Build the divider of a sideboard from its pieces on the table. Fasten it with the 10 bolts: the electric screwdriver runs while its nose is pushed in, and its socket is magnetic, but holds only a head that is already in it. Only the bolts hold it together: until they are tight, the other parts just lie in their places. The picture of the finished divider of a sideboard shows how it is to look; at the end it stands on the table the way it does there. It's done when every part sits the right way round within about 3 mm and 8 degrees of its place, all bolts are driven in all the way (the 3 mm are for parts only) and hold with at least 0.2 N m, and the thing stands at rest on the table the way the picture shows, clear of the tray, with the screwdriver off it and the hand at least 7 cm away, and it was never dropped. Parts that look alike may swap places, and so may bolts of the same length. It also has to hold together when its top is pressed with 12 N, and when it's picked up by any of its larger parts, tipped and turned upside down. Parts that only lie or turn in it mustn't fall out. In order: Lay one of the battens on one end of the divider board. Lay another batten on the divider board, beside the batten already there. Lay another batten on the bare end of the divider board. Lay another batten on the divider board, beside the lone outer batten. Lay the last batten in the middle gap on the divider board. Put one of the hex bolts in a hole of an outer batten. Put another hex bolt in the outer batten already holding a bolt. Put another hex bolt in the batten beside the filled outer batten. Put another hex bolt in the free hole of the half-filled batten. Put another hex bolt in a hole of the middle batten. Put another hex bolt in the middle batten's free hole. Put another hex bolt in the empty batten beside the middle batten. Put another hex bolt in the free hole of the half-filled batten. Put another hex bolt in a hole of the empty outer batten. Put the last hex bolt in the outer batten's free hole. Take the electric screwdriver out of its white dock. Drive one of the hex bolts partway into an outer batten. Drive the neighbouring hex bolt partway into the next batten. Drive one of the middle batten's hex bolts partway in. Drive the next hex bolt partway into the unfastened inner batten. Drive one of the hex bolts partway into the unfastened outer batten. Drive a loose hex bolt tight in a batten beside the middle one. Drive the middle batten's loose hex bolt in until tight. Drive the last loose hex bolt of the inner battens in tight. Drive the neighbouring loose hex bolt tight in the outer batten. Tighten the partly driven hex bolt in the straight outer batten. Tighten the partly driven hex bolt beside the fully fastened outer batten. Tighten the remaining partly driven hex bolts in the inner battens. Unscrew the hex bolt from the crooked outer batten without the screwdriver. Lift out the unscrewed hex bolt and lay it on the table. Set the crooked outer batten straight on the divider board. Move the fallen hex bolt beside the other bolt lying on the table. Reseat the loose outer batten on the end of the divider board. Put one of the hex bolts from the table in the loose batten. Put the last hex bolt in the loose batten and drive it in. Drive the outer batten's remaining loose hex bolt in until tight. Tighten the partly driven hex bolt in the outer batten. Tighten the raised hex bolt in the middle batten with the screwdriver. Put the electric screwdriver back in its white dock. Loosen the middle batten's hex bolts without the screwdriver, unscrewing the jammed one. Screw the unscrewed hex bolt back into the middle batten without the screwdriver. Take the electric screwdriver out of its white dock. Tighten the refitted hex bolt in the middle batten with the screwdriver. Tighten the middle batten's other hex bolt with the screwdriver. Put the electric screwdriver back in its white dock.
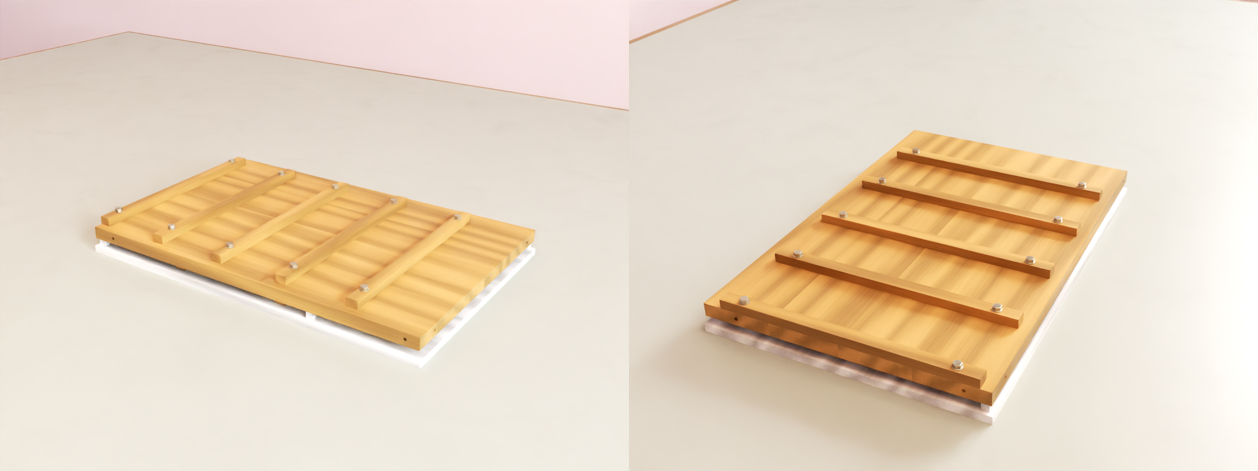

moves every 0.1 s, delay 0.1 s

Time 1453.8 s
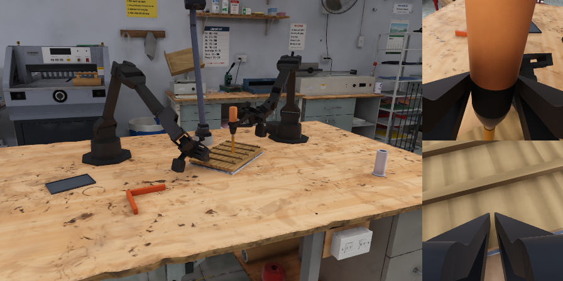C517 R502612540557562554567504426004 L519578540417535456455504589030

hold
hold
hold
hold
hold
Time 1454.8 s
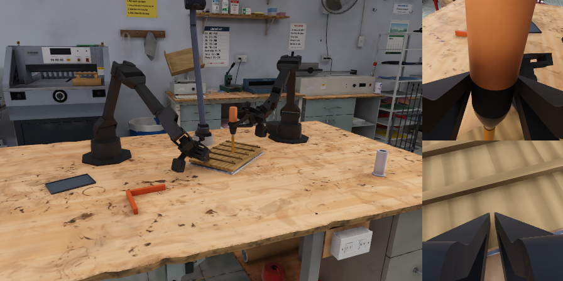C517 R502612540557562554567504426004 L519578540417535456454504589030

hold
hold
hold
hold
hold
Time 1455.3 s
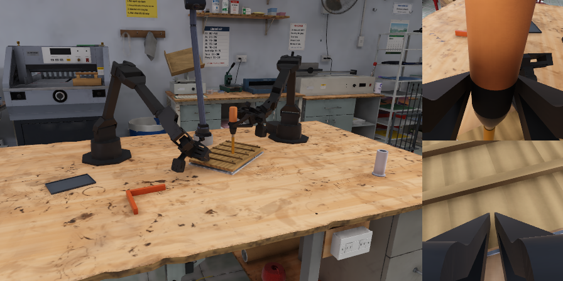C517 R502612540557562554567504426004 L519578540417535456454504589030

hold
hold
hold
hold
hold
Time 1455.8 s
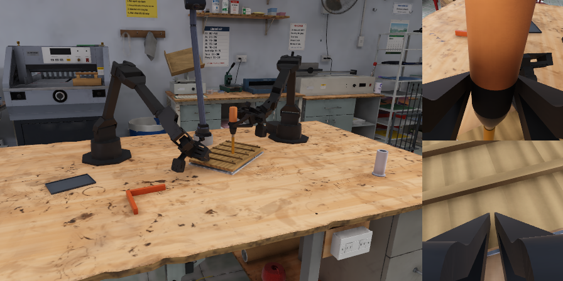C517 R502612540557562554567504426004 L519578540417535456454504589030

hold
hold
hold
hold
hold
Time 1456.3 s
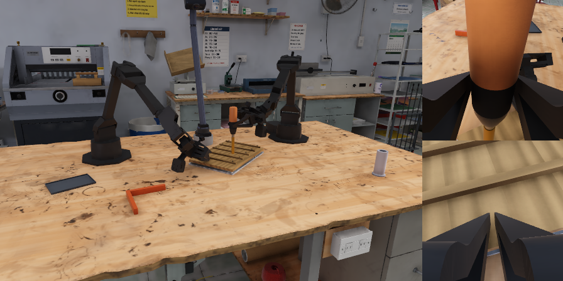C517 R502612540557562554567504426004 L519578540417535456454504589030

hold
hold
hold
hold
hold
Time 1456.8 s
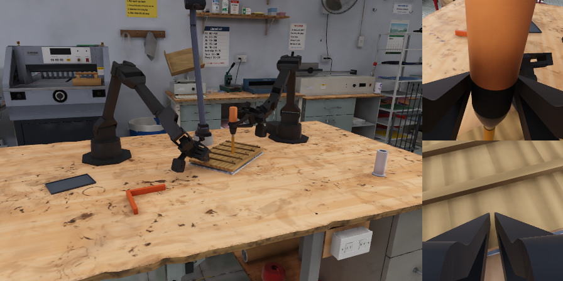C517 R502612540557562554567504426004 L519578540417535456454504589030

hold
hold
hold
hold
hold
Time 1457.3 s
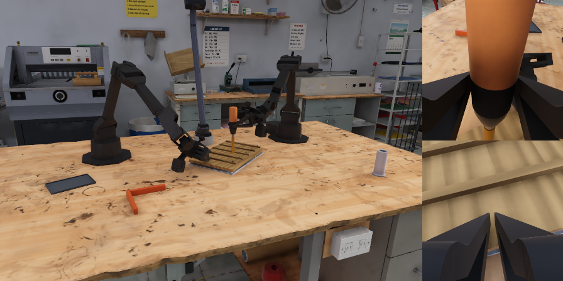C517 R502612540557562554567504426004 L519578540417535456454504589030

hold
hold
hold
hold
hold
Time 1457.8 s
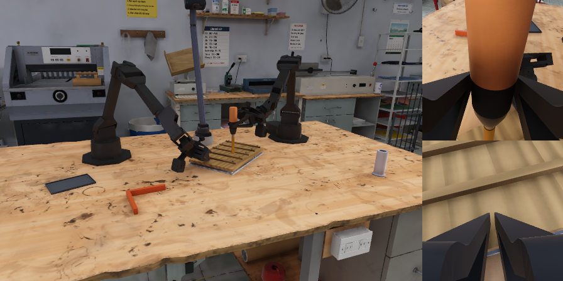C517 R502612540557562554567504426004 L519578540417535456454504589030

hold
hold
hold
hold
hold
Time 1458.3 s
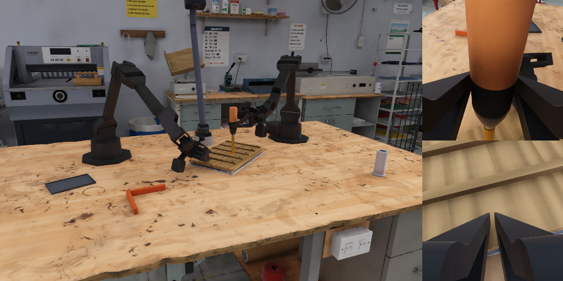C517 R502612540557562554567504426004 L519578540417535456454504589030

hold
hold
hold
hold
hold
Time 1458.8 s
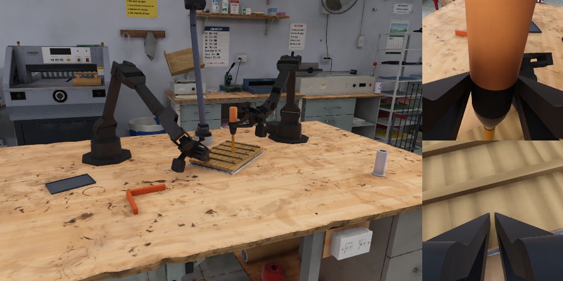C517 R502612540557562554567504426004 L519578540417535456454504589030

hold
hold
hold
hold
hold
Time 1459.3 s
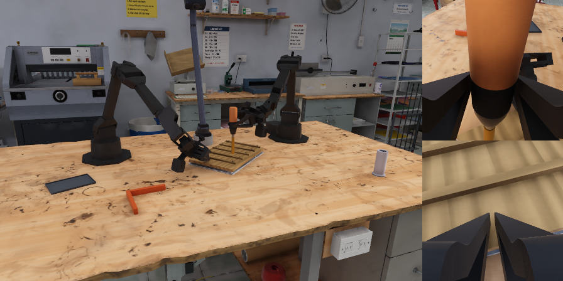C517 R502612540557562554567504426004 L519578540417535456454504589030

hold
hold
hold
hold
hold
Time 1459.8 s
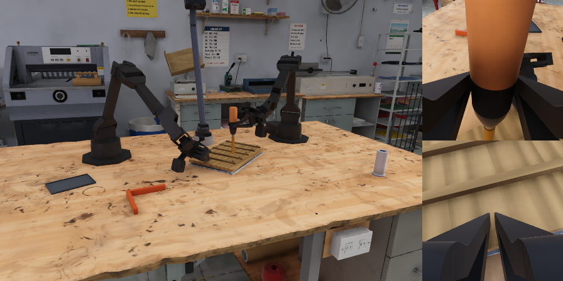C517 R502612540557562554567504426004 L519578540417535456454504589030

hold
hold
L500491499
L500496500498500502500
L501502501499501502500
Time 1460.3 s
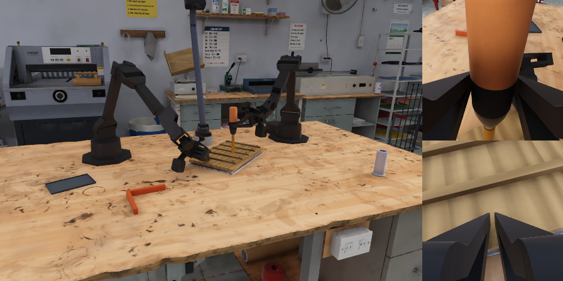C517 R502612540557562554567504426004 L519578540417535456454505589030

L501507503499503502500
L501506502499504502500
L500501500499505502500
L499497498499505502500
L499495498499505502500
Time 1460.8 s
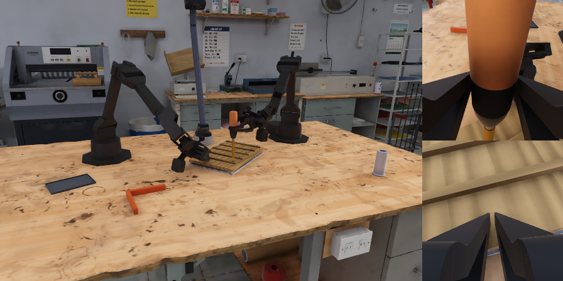C517 R502612540557562554567504426004 L520583541415535460459505591030

L498491497
hold
hold
hold
hold
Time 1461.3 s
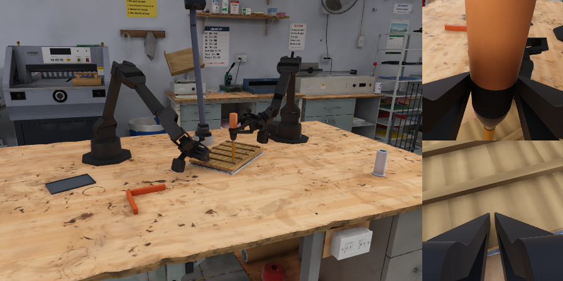C517 R502612540557562554567504426004 L520584541414535463462504592030

hold
hold
L498489497497501502500
L498490497497502502500
L498492497497503502500
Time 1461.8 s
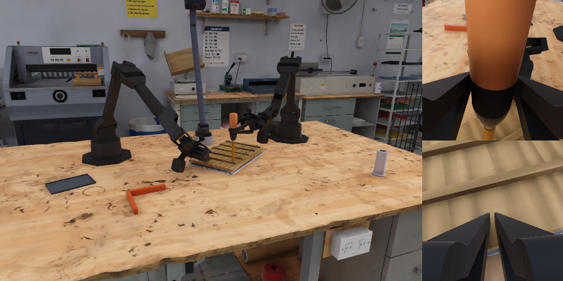C517 R502612540557562554567504426004 L519585542414535463463504593030

L499494497498504502500
L499495497498504502500
L499494497498504502500
L499497497498503501500
L500503499500501499500
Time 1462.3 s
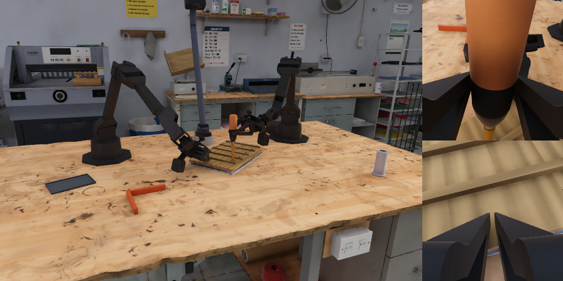C517 R502612540557562554567504426004 L519586542412534468467504594030

L500508499501500498500
L501511500502500498500
L502512500
L502511500502500498500
hold
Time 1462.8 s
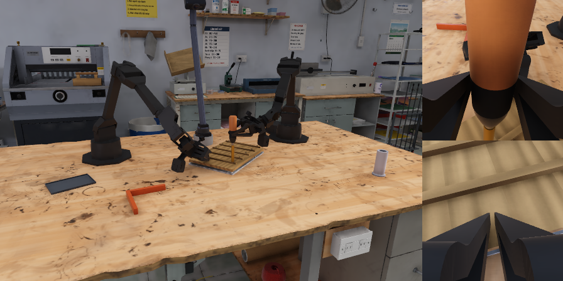C517 R502612540557562554567504426004 L519587542412535468467504594030

hold
hold
hold
hold
L502509500502499498500
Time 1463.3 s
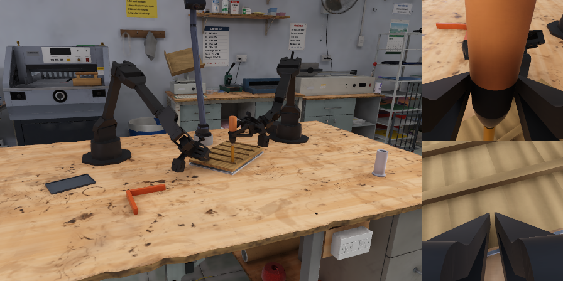C517 R502612540557562554567504426004 L519588542412535468467504594030

L502511500
hold
L503511501
L503511501
hold
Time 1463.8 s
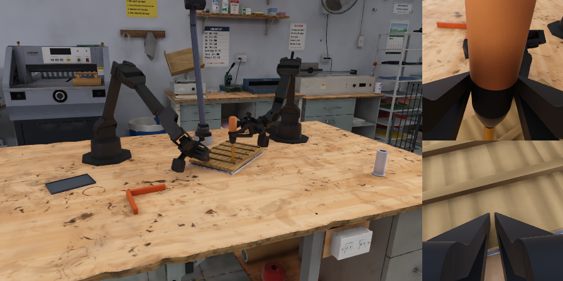C517 R502612540557562554567504426004 L519588541412535468467503594030

hold
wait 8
L502508502
L500493501498500500500
L499479500496500502500
L499474500495499502500
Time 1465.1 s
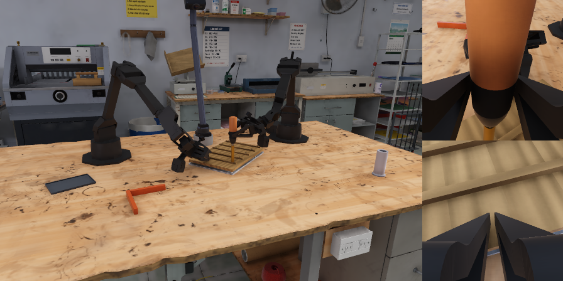C517 R502612540557562554567504426004 L519588541412535467466503594030

L498472501
L498465500494499502500
L499456500
L503450503496498503500
L509447510498497504500
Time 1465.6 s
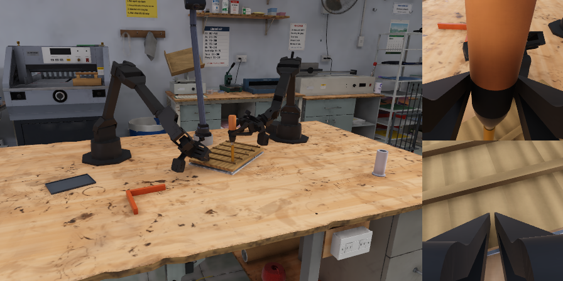C517 R502612540557562554567504426004 L519585542413536467466504594030

L518455523496497502500
L528467536496496502500
L533474546497495502500
L534478550496494503500
L531481547497494503500
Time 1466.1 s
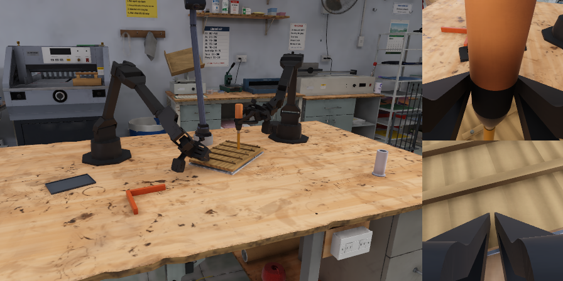C517 R502612540557562554567504426004 L527577554414536463462504592030

L525484540496495503500
L517486527497497503500
L510487515
hold
L502487502
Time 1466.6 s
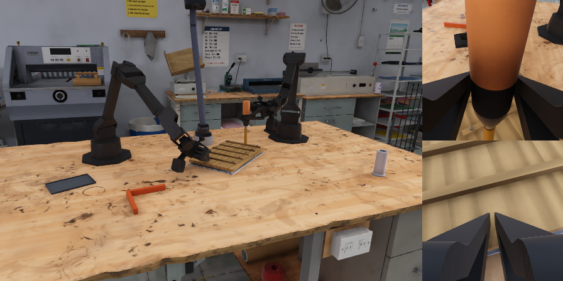C517 R502612540557562554567504426004 L535576567416535459458505591030

hold
hold
L500485500497500503500
hold
hold
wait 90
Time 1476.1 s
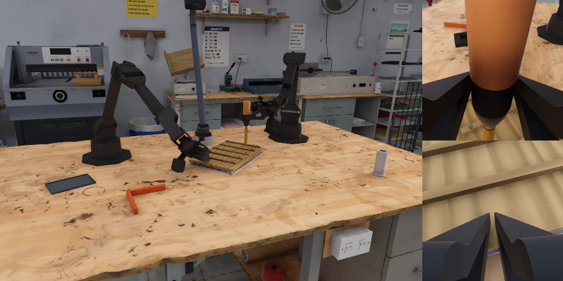C517 R502612540557562554567504426004 L535576567416534459458504591030

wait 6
L500488499
L500495499498500502500
L501504499499500501500
L501511500500501501500
L502515500501502501500
L501511500500503502500
L500505499499505502500
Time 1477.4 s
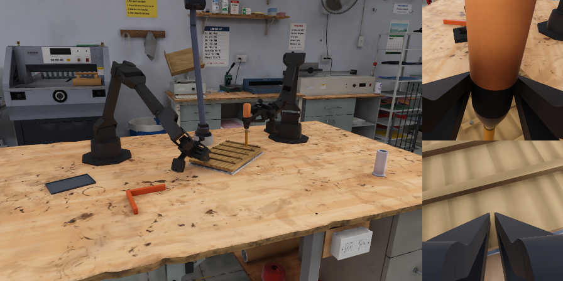C517 R502612540557562554567504426004 L536580567415535460459505591030

L499501498499505502500
L498498498499505502500
hold
hold
L498491496
